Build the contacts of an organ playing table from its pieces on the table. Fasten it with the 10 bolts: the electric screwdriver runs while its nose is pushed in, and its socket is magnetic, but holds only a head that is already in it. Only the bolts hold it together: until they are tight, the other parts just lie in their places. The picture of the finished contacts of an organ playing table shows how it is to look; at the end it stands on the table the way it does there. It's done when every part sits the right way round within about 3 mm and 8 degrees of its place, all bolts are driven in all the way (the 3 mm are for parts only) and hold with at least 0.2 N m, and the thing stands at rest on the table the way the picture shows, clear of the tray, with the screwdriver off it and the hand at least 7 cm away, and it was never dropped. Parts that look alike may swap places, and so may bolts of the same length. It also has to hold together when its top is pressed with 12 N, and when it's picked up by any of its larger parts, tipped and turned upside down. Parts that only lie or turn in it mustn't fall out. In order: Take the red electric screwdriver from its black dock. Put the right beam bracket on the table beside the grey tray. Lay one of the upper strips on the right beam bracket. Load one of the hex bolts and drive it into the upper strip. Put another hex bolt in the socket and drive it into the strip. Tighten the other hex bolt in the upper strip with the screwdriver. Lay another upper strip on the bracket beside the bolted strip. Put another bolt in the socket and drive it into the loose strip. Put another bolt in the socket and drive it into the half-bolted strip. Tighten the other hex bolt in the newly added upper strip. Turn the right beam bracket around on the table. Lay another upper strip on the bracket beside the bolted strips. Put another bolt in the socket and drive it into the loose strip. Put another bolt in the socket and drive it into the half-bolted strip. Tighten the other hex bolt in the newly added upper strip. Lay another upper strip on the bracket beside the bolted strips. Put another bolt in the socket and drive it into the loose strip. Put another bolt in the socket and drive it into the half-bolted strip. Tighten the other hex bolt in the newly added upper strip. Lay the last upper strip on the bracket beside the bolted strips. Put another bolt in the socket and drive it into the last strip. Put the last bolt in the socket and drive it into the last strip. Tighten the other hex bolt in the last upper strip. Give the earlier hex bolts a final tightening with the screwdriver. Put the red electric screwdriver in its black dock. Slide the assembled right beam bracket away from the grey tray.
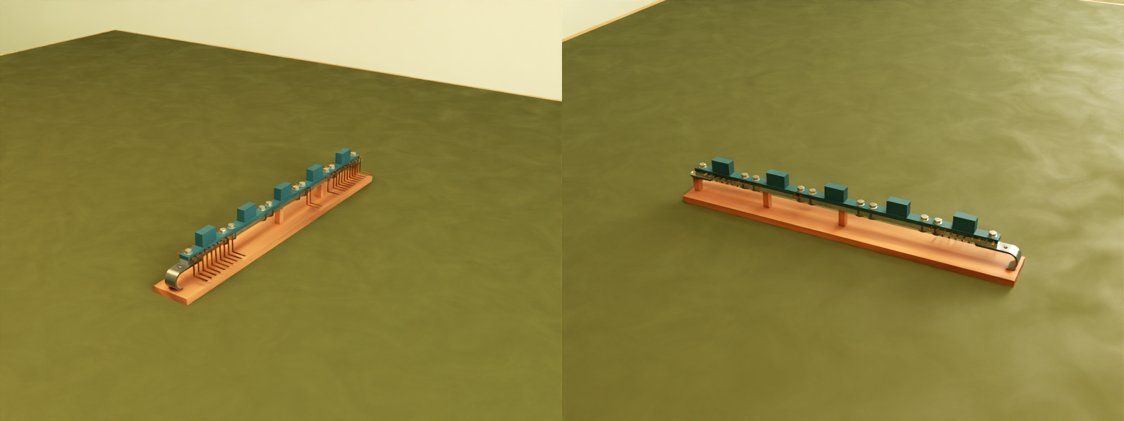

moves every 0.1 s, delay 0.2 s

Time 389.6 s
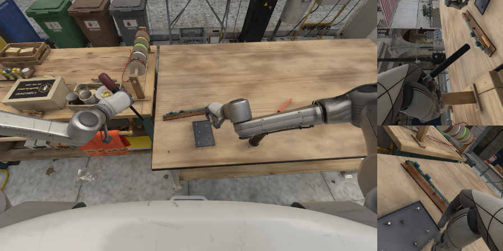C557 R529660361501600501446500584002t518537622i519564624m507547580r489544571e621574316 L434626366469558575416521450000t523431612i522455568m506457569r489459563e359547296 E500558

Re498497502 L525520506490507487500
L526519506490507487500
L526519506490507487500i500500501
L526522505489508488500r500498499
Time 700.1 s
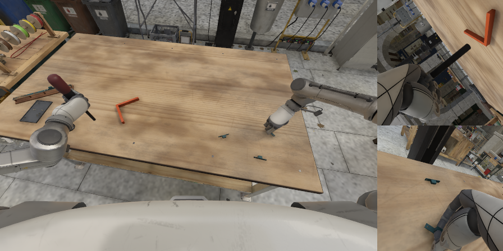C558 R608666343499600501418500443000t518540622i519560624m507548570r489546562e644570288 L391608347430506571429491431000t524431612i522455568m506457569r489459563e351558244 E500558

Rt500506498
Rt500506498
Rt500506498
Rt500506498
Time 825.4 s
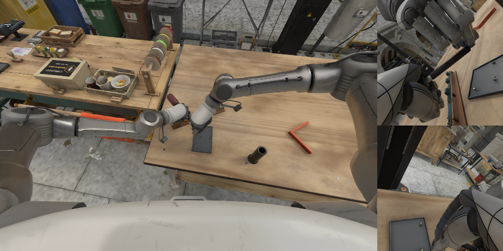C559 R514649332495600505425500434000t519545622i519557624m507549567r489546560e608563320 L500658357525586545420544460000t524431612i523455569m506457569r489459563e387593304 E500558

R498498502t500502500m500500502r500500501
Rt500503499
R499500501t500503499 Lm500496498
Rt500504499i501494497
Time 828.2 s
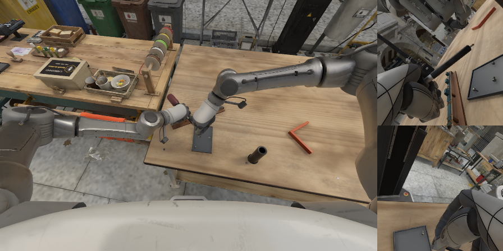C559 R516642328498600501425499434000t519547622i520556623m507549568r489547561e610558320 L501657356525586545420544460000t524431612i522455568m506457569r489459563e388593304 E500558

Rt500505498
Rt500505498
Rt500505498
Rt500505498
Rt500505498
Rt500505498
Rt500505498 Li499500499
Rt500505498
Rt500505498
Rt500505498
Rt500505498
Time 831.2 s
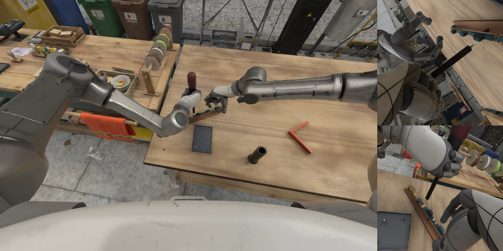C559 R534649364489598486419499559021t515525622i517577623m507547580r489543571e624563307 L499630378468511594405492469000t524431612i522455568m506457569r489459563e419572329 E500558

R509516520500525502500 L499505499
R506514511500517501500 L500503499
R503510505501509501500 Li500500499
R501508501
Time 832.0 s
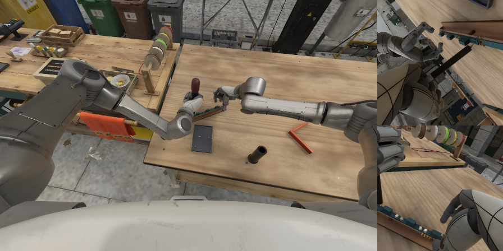C559 R540658377477597491458498591021t515525622i517577623m507547580r489543571e624584299 L501635379467505594406489468000t524431612i522455568m506457569r489460563e424576329 E500558

R499503499
Lm500495500
hold
hold
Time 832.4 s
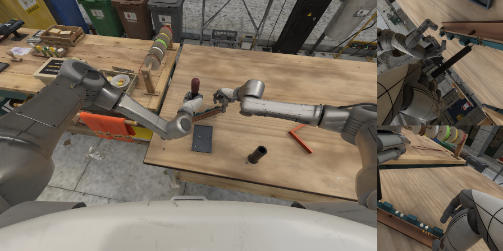C559 R540661377477597491458498591021t515525622i517577623m507547580r489543571e623586299 L500635379467505594406489468000t524431612i522455568m506457569r490459563e423576329 E500558

hold
hold
hold
Lm500496499
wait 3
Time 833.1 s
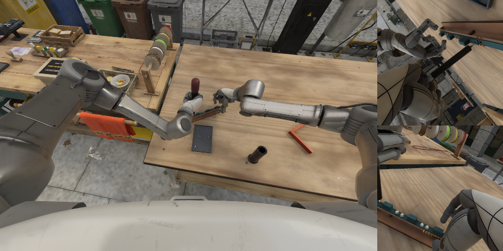C559 R540661377477597491458498591021t515525622i517577623m507547580r489543571e623587299 L500635379467505594406489468000t524431612i522455568m506457569r490459563e423576329 E500558

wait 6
Li499500498r499498498
hold
hold
hold
hold
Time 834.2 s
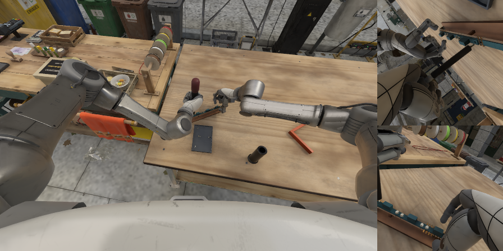C559 R540661377477597491458498591021t515525622i517577623m507547580r489543571e623586299 L501635379467505594406489468000t524431612i522455568m506457569r489459563e424576329 E500558

Lr500499497
hold
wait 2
Li500501499
hold
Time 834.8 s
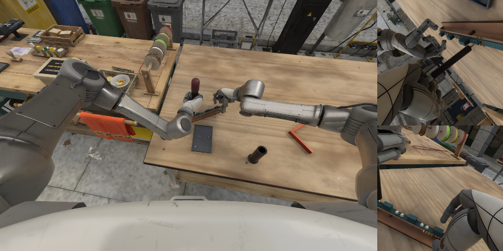C559 R540661377477597491458498591021t515525622i517577623m507547580r489543571e623586299 L500635379467505594406489468000t524431612i522455568m506457569r489459563e424576329 E500558

hold
Li500500499
hold
Lm499496499
Lr500498498
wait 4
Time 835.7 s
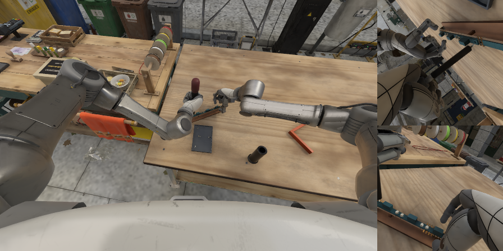C559 R540661377477597491458498591021t515525622i517577623m507547580r489543571e623586299 L500635379467505594406489468000t524431612i522455568m505457569r489459563e424576329 E500558

Lm500495499
hold
Lm501495499
Lr501499498
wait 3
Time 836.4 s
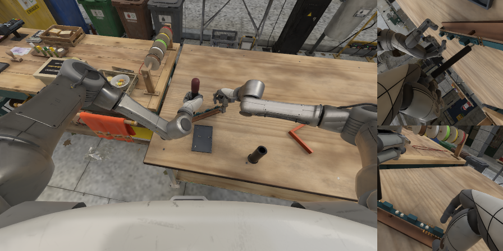C559 R540661377477597491458498591021t515525622i517577623m507547580r489543571e623586299 L501635379467505594406489468000t524431612i522455568m506457569r490459563e424576329 E500558

hold
Lr499498498
hold
hold
hold
Lm499496499
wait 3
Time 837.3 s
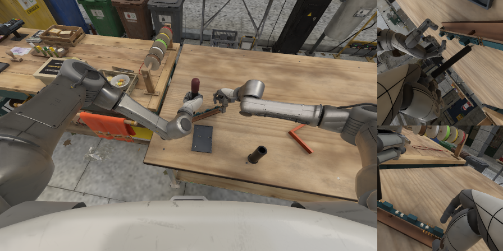C559 R540661377477597491458498591021t515525622i517577623m507547580r489543571e623586299 L500635379467505594406489468000t524431612i522455568m506457569r489459563e424576329 E500558

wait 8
Lm501495499
hold
hold
hold
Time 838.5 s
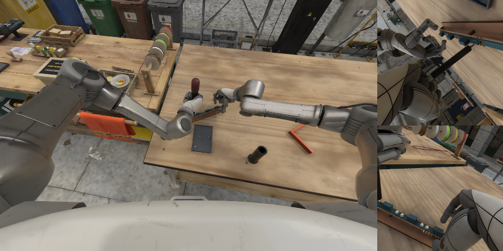C559 R540661377477597491458498591021t515525622i517577623m507547580r489543571e623586299 L501635379467505594406489468000t524431612i522455568m506457569r489459563e424576329 E500558

hold
hold
hold
Lm499495499r500499498
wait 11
L499500500498500499500
L499501500
hold
L500500498499500500500
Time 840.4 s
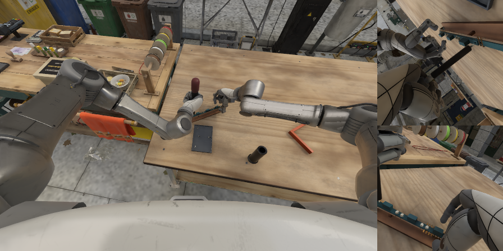C559 R540661377477597491458498591021t515525622i517577623m507547580r489543571e623586299 L501636379467507594406489468000t524431612i522455568m506457569r489459563e423576329 E500558

hold
Lm501496500
L499500499
hold
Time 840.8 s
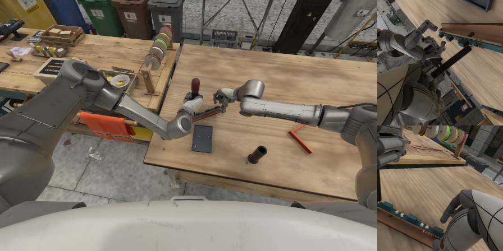C559 R540661377477597491458498591021t515525622i517577623m507547580r489543571e623586299 L501636379467507594406488468000t524431612i522455568m506457569r489459563e424576329 E500558

hold
L499499499r499498497
Lm499496499
hold
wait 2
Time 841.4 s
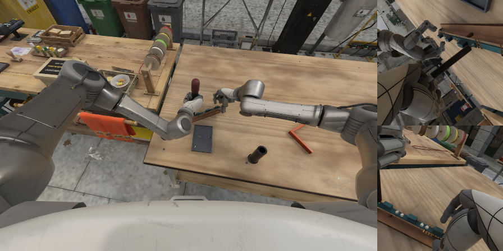C559 R540661377477597491458498591021t515525622i517577623m507547580r489543571e623586299 L501637379467507594406488468000t524431612i522455568m506457569r489459563e424576329 E500558

hold
Lr500498498
hold
hold
Lr501499498
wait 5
Lr499498497
hold
hold
hold
Lm501495499
hold
hold
hold
hold
Lm499495499r500499498
hold
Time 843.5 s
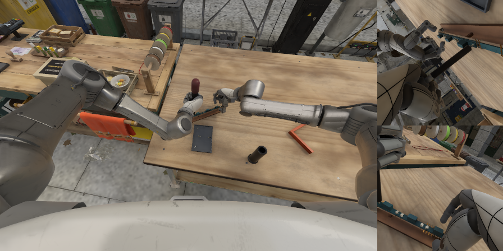C559 R540661377477597491458498591021t515525622i517577623m507547580r489543571e623586299 L501637379467507594406488468000t524431612i522455568m507457569r489459563e424576329 E500558

hold
hold
hold
Lr500498498
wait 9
Lm500496499
hold
hold
hold
hold
L499499498
L499500498
L499500499
hold
L499499499
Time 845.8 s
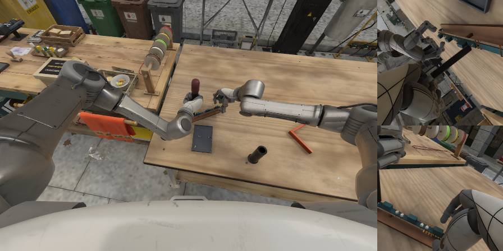C559 R540661377477597491458498591021t515525622i517577623m507547580r489543571e623586299 L501637379467507594406488468000t524431612i522455568m506457569r489459563e424577329 E500558

L500499498
L500498498
hold
L499498498
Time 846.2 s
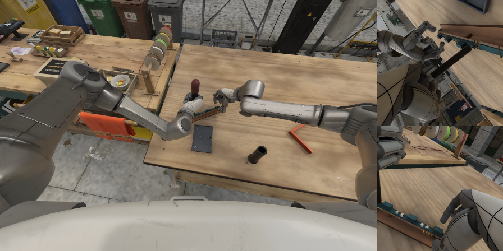C559 R540661377477597491458498591021t515525622i517577623m507547580r489543571e623586299 L501637379467507594406488468000t524431612i522455568m506457569r489459563e424577329 E500558

Le503498501
hold
L500498499
hold
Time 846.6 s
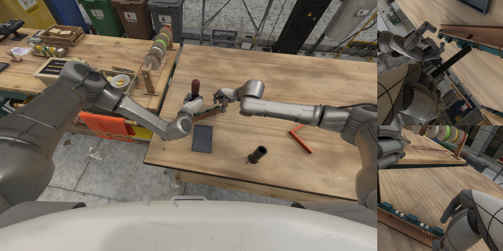C559 R540661377477597491458498591021t515525622i517577623m507547580r489543571e623586299 L501637378467507594406488468000t524431612i522455568m506457569r489459563e424577329 E500558

L499499499
hold
L499500499
hold
hold
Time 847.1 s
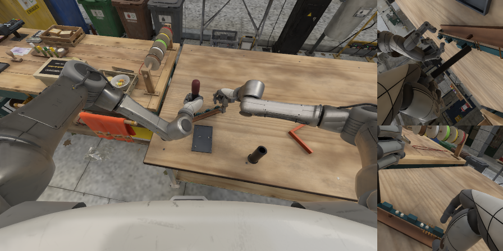C559 R540662377477597491458498591021t515525622i517577623m507547580r489543571e623587299 L501637378467507594406488468000t524431612i522455568m506457569r489459563e424577329 E500558

L499499499r499499497
hold
hold
L499499498
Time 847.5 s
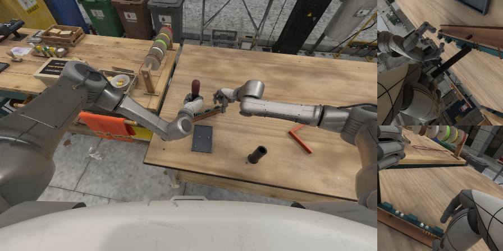C559 R540662377477597491458498591021t515525622i517577623m507547580r489543571e623587299 L501638378467507594406488468000t524431612i522455568m506457569r489459563e424577329 E500558

hold
L499499499
L499499500m500495500r500498498
hold
L499499498r501498498
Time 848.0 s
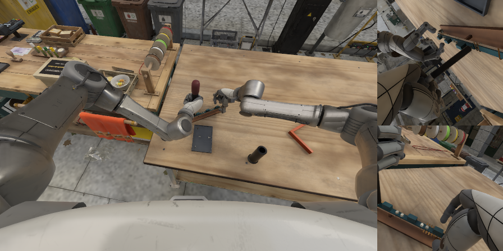C559 R540662377477597491458498591021t515525622i517577623m507547580r489543571e623587299 L501638378467507594406488468000t524431612i522455568m506457569r489460563e424577329 E500558

hold
L499499499
L499499500
hold
hold
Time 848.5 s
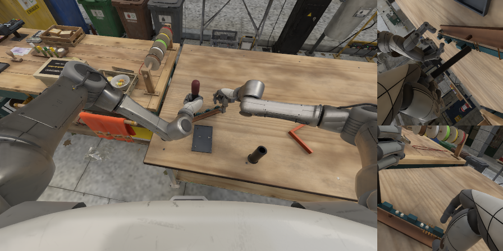C559 R540662377477597491458498591021t515525622i517577623m507547580r489543571e623587299 L501638378467507594406488468000t524431612i522455568m506457569r490459563e424577329 E500558

Lm500496499
Lr499499498
hold
hold
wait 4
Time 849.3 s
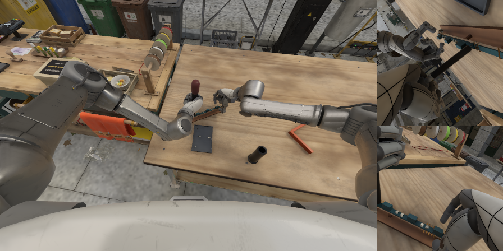C559 R540662377477597491458498591021t515525622i517577623m507547580r489543571e623587299 L501638379467507594406488468000t524431612i522455568m506457569r489460563e424577329 E500558

hold
Lr500498498
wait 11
Lr501498498
hold
hold
L499500499
Lr499499498
hold
Li499501499
hold
hold
hold
Li500500499
hold
hold
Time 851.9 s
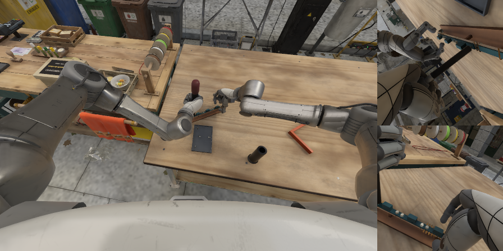C559 R540662377477597491458498591021t515525622i517577623m507547580r489543571e623587299 L501638379467508594406489468000t524431612i522455568m506457569r489459563e424577329 E500558

Lr500498497
hold
hold
hold
hold
hold
Li500500499
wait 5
L500500498
hold
L499501499r500499498
L499501499
Lm499496499
L499501499
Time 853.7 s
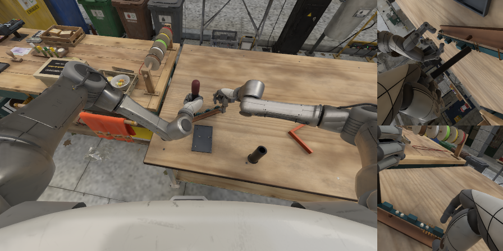C559 R540662377477597491458498591021t515525622i517577623m507547580r489543571e623587299 L501638379467508594406489468000t524431612i522455568m506457569r489459563e424577329 E500558

hold
hold
L499501498m500496499
Li501500499
L500501499m501496499
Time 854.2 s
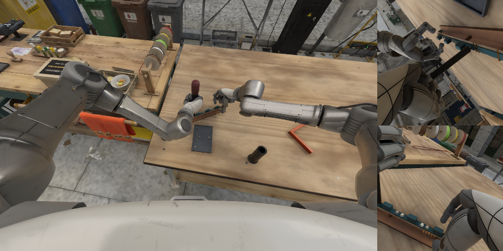C559 R540662377477597491458498591021t515525622i517577623m507547580r489543571e623587299 L501639379467508594406489468000t524431612i522455568m505457569r489459563e424577329 E500558

Lr500498498
L499502499
hold
Li499500499
